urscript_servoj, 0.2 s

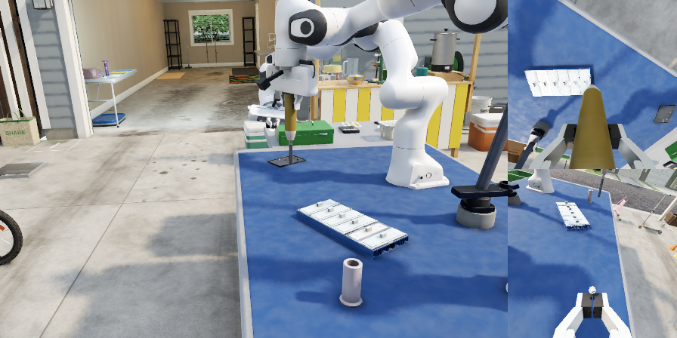R joints -77 38 44 108 27 84 -145, 543 -550 956, 0 91 -41, 98 8 18, 2. L joints 33 21 13 87 -5 72 75, 539 -102 1119, 0 -1 -100, 47 -88 1, 35. Camera 710 1047 1322, -5 -94 -33, -100 6 -3
servoj([-1.3387, 0.6719, 0.7601, 1.8832, 0.4709, 1.4636, -2.5367]) # right
rq_move(249) # right
servoj([0.5729, 0.3586, 0.2336, 1.5257, -0.0847, 1.2631, 1.3070]) # left
rq_move(145) # left

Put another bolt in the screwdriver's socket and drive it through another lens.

servoj([-1.3022, 0.7054, 0.7704, 1.8864, 0.5838, 1.5088, -2.3613]) # right
rq_move(241) # right
servoj([0.5729, 0.3582, 0.2339, 1.5231, -0.0840, 1.2662, 1.3066]) # left
rq_move(176) # left
